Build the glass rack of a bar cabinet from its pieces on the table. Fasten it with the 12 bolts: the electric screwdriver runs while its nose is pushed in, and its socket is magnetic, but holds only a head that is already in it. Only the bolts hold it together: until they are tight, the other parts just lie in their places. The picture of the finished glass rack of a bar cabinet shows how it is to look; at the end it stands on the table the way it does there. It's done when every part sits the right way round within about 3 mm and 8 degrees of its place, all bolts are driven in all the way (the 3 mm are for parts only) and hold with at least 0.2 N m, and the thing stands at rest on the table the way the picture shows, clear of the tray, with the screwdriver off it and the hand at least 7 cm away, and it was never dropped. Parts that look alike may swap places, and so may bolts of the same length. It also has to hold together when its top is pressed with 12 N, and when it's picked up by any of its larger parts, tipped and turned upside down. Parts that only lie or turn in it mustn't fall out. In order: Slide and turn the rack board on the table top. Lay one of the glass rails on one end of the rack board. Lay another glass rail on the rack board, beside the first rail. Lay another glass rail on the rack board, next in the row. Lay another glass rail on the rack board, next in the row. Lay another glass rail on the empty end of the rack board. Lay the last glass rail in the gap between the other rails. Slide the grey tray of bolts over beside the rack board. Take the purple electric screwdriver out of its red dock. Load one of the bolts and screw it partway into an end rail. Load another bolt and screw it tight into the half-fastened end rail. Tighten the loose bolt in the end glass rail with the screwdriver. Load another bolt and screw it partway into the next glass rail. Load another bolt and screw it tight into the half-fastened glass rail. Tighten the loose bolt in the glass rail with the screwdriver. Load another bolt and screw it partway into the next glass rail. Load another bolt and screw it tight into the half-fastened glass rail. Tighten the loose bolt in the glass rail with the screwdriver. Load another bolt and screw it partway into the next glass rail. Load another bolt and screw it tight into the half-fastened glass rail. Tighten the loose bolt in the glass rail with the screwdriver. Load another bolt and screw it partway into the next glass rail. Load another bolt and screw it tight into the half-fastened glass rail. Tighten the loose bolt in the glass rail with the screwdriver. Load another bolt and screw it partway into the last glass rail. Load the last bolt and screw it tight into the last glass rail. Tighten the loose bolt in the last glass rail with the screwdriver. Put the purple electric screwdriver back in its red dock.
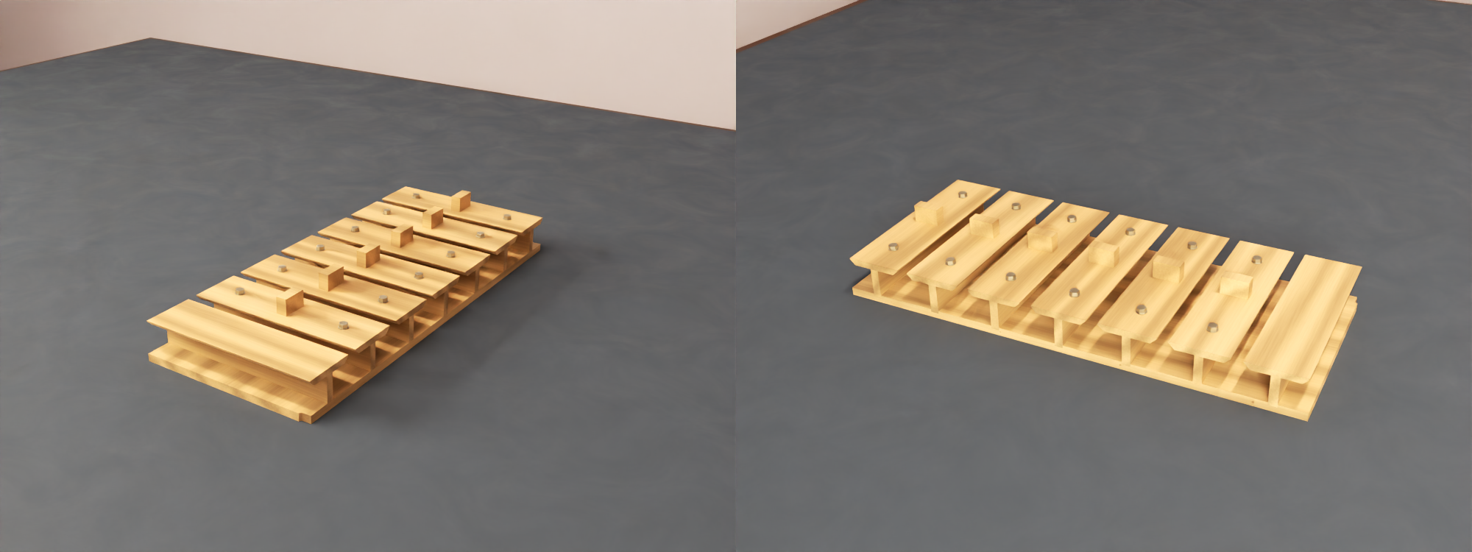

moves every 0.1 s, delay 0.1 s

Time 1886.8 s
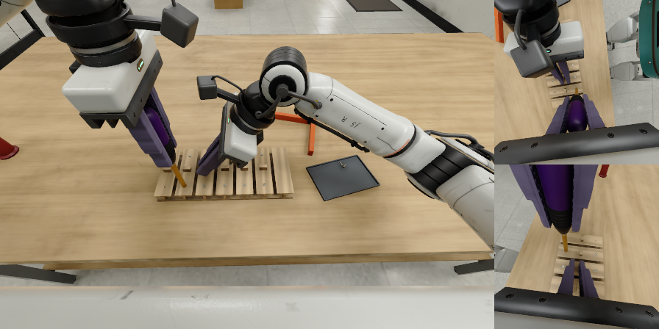C555 R473596311444583498500502600011e578567292 L464571303499600502501502400031e396534290

hold
hold
hold
hold
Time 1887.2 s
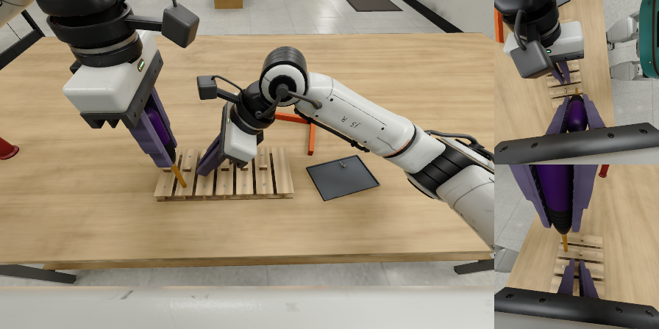C555 R473596311444583498500502600011e578567292 L464571303499600502501502400031e396534291

hold
hold
L500504500
hold
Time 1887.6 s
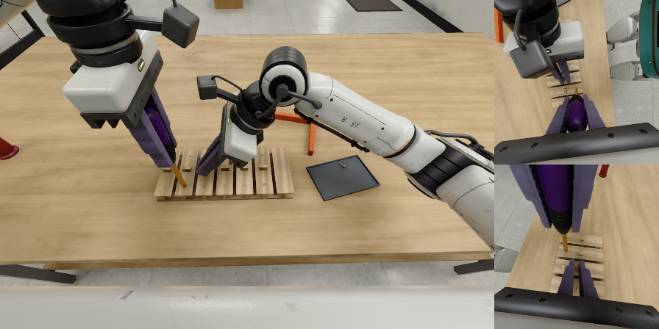C555 R473596311444583498500502600011e578567292 L464571303499600502501502400031e396534291

hold
hold
hold
hold
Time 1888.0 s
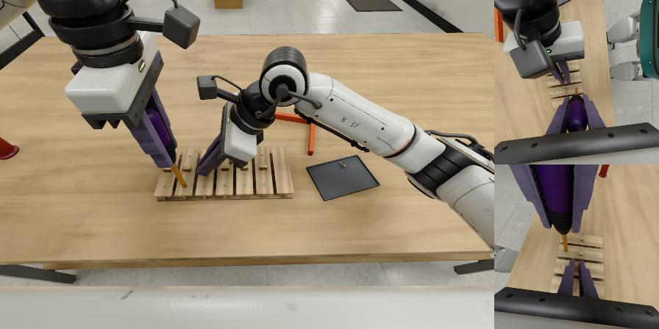C555 R473596311444583498500502600011e578567292 L464571303498600502502502400031e396534291

hold
hold
L499504500
hold
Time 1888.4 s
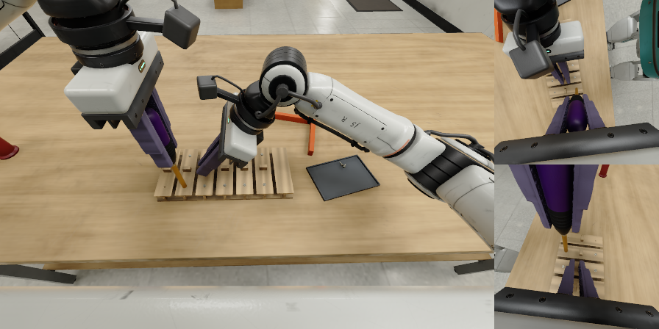C555 R473596311444583498500502600011e578567292 L464571303499600502501502400031e396534291

hold
L500503500
hold
hold
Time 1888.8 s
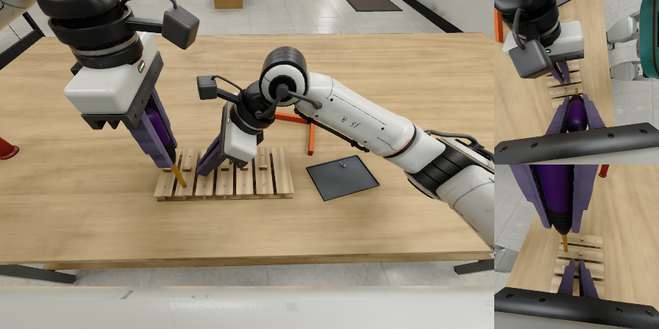C555 R473596311444583498500502600011e578567292 L464571303499600502501502400031e396534291

hold
hold
L499502500
L499500500
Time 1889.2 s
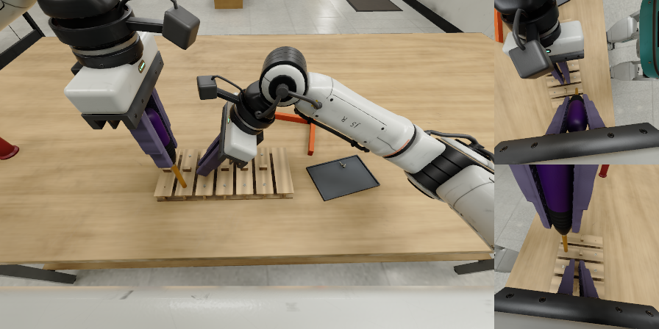C555 R473596311444583498500502600011e578567292 L464571303499600502501502400031e396534291

L500498500
L500499500
hold
hold
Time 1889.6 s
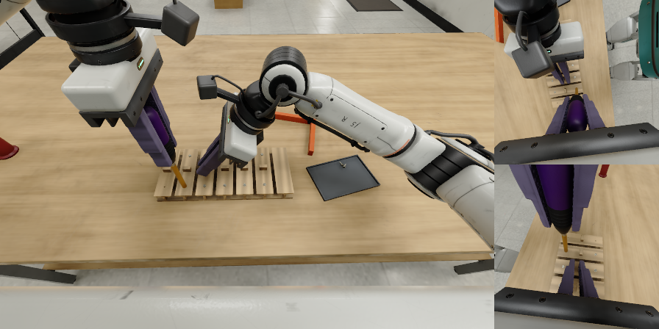C555 R473596311444583498500502600011e578567292 L464570303499600502501502400031e396534291

hold
Le503507502
hold
hold
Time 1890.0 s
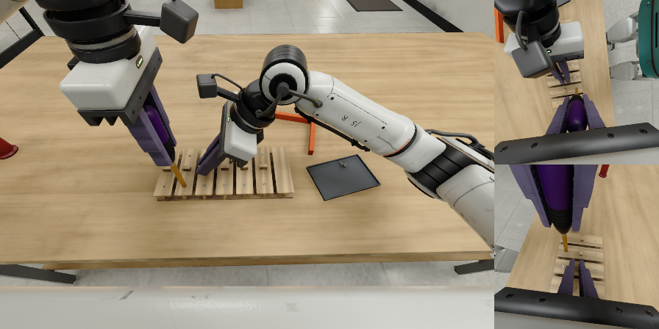C555 R473595311444583498500502600011e578566292 L464569303499600502501502400031e396534291

hold
hold
hold
hold
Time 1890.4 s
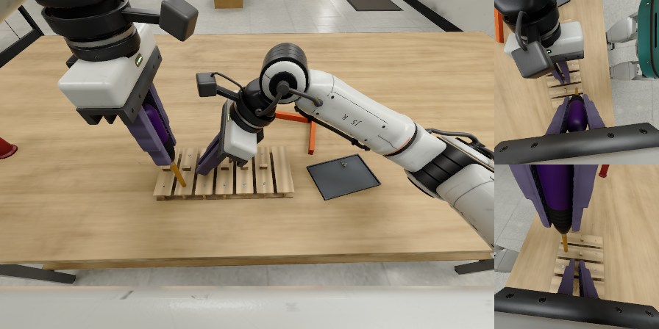C555 R473595311444583498500502600011e578566292 L464569303499600502501502400031e397534291

hold
hold
hold
hold
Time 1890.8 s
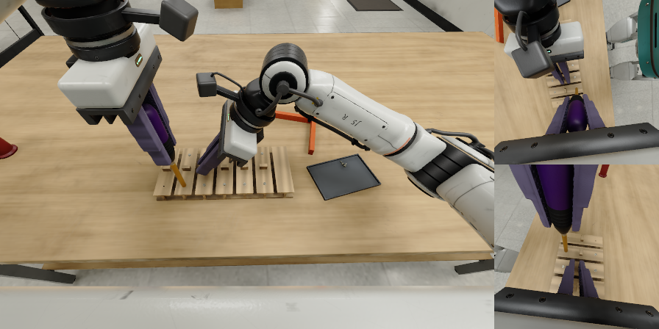C555 R473595311444583498500502600011e578566292 L464569303499600502501502400031e397534291

hold
hold
hold
hold
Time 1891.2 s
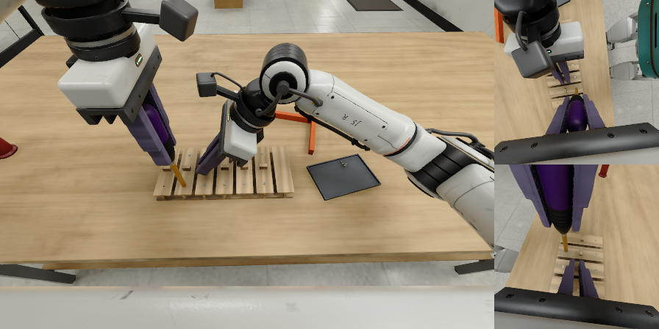C555 R473595311444583498500502600011e578566292 L464569303499600502501502400031e397534291

hold
hold
hold
hold
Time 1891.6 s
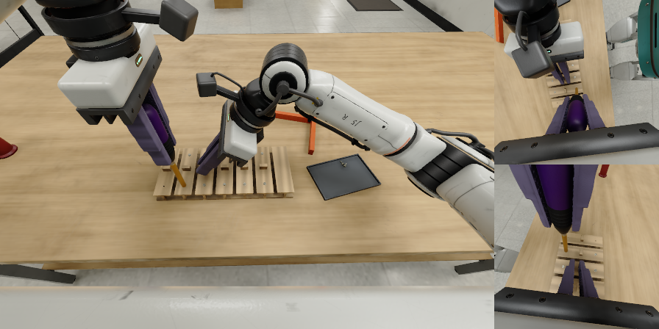C555 R473595311444583498500502600011e578566292 L464569303499600502501502400031e397534291

hold
hold
hold
hold
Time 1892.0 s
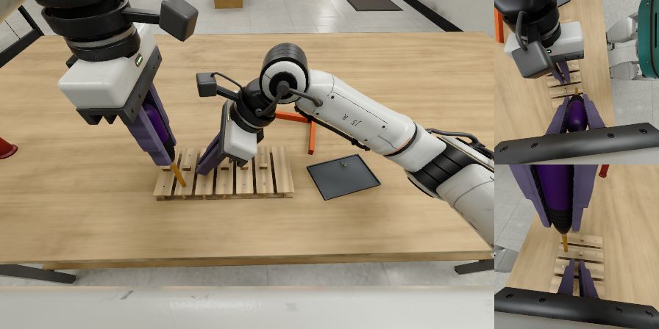C555 R473595311444583498500502600011e578566292 L464569303499600502501502400031e397534291

hold
hold
hold
hold
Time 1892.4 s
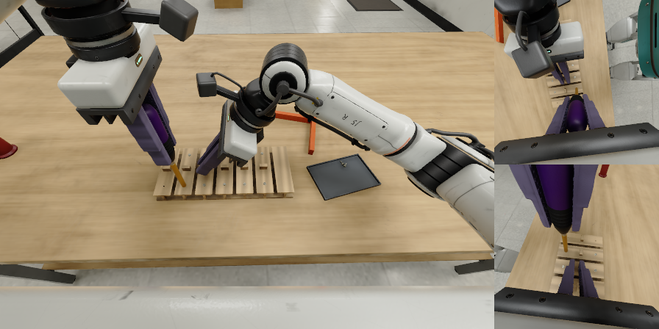C555 R473595311444583498500502600011e578566292 L464569303499600502501502400031e397534291

hold
hold
hold
hold
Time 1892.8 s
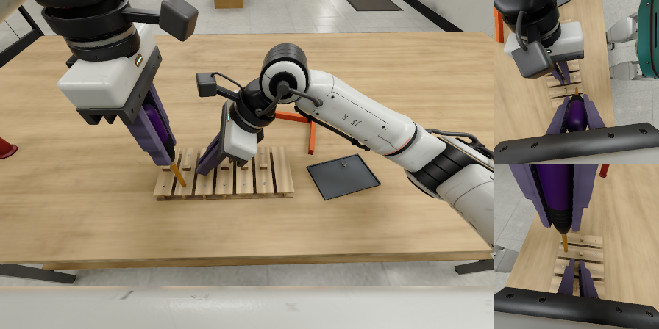C555 R473595311444583498500502600011e578566292 L464569303499600502501502400031e397534291

hold
hold
hold
hold
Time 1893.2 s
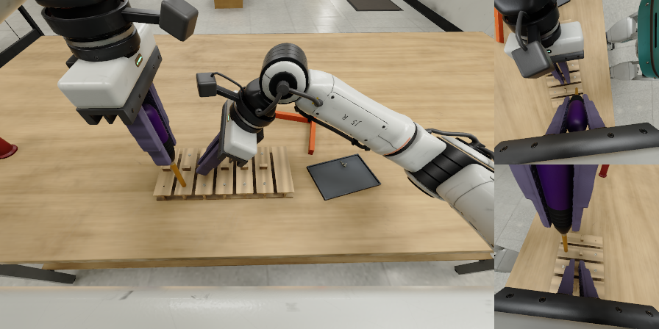C555 R473595311444583498500502600011e578566292 L464569303499600502501502400031e397534291

hold
hold
hold
hold
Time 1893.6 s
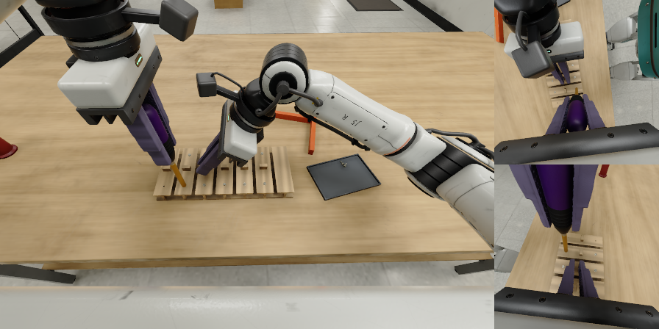C555 R473595311444583498500502600011e578566292 L464569303499600502501502400031e397534291

hold
hold
hold
hold
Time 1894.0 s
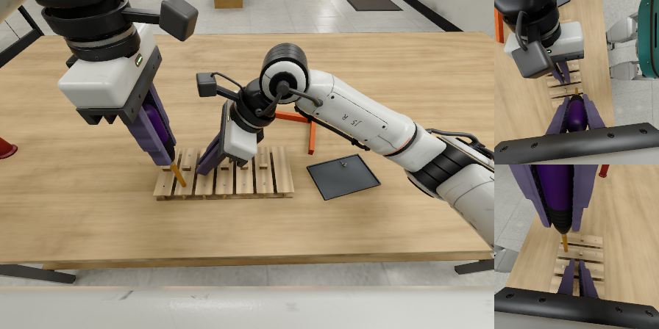C555 R473595311444583498500502600011e578566292 L464569303499600502501502400031e397534291

hold
hold
hold
hold
